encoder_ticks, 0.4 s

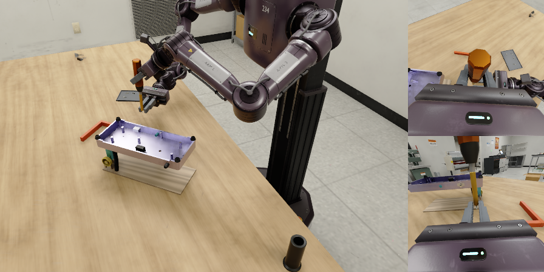R joints 57 59 -116 96 42 11 -113, 536 -145 111, 70 71 -10, 71 -70 0, 12. L joints 61 15 -64 98 -53 -44 91, 547 -143 246, 55 -54 -64, -70 -71 0, 30. Torso joints 727. Base. Camera 757 924 782, -33 -73 -60, -91 41 0
2701,2717,733,3136,2531,2178,765,12,2737,2223,1325,3164,1441,1551,3081,30,727,0,0,2048

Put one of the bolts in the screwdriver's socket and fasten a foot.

2699,2763,726,3165,2518,2179,771,12,2749,2221,1351,3176,1395,1552,3111,20,727,0,0,2048
